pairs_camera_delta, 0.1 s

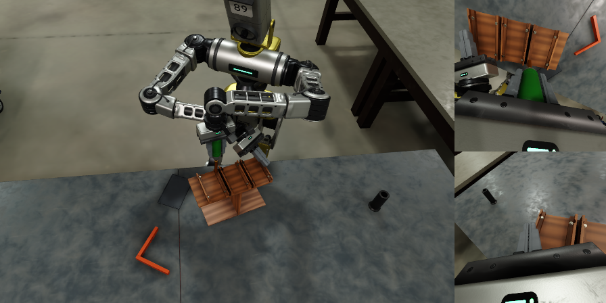R 139 40 1124, 64 77 8, -64 59 -49, 0. L -36 -2 1013, -1 66 75, -93 26 -24, 33. Base. Camera 1880, 3 -62 -78

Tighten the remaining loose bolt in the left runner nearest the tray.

R: position x=-1 y=+4 z=+5 rotation rx=+0.9 ry=-0.3 rz=+0.6 grip=+5 | L: position x=+0 y=+4 z=+3 rotation rx=+0.1 ry=+0.0 rz=+0.0 grip=-33 | base forward=+0 left=+0 turn_left=+0.0
